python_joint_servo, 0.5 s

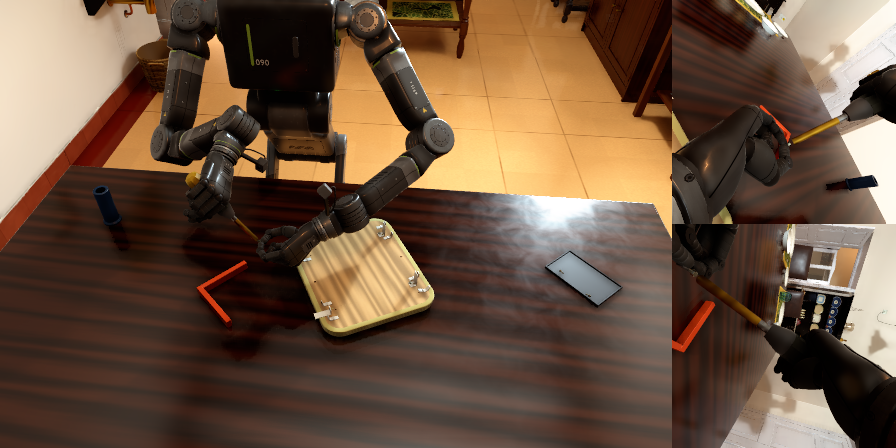R joints 42 9 -48 107 -22 -93 -10, 549 -103 229, 48 -69 -54, 85 52 8, 0, tips 15 59 117, 22 47 123, 5 40 118, -10 39 73, -22 37 70. L joints 38 35 -56 86 109 -26 26, 501 16 112, -19 -95 -23, -97 14 20, 0, tips 18 -39 106, 19 -52 108, 6 -44 65, -10 -42 57, -22 -41 52. Torso joints 307. Base. Camera 1299 286 943, -73 -8 -68, -11 99 -1
right.servo_j([0.732, 0.151, -0.830, 1.859, -0.391, -1.624, -0.182])
right.gripper.move(0.000)
right.move_thumb(0.015, 0.059, 0.117)
right.move_index(0.022, 0.047, 0.123)
right.move_middle(0.005, 0.040, 0.118)
right.move_ring(-0.010, 0.039, 0.073)
right.move_little(-0.022, 0.037, 0.070)
left.servo_j([0.660, 0.613, -0.972, 1.496, 1.905, -0.453, 0.453])
left.gripper.move(0.000)
left.move_thumb(0.018, -0.039, 0.106)
left.move_index(0.019, -0.052, 0.108)
left.move_middle(0.006, -0.044, 0.065)
left.move_ring(-0.010, -0.042, 0.057)
left.move_little(-0.022, -0.041, 0.052)
torso.move(0.307)
base.move(0.000, 0.000, 0.000)

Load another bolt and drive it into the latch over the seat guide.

right.servo_j([0.733, 0.150, -0.827, 1.860, -0.387, -1.627, -0.183])
right.move_thumb(0.024, 0.068, 0.112)
right.move_index(0.020, 0.038, 0.119)
right.move_middle(0.005, 0.042, 0.119)
right.move_ring(-0.010, 0.041, 0.066)
right.move_little(-0.021, 0.039, 0.060)
left.servo_j([0.675, 0.618, -0.989, 1.512, 1.884, -0.440, 0.490])
left.move_thumb(0.018, -0.043, 0.104)
left.move_index(0.020, -0.049, 0.106)
left.move_ring(-0.010, -0.042, 0.058)
